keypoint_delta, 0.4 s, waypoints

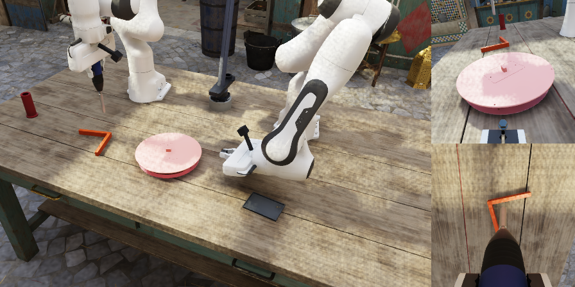R -391 535 1137, 0 100 0, -36 0 -93, 37. L 44 742 960, -90 13 42, 43 13 89, 3. Camera 1603, 1 59 81, 100 -2 0

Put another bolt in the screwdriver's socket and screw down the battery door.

R594498467485501466514501533 L457505526499484501496489492
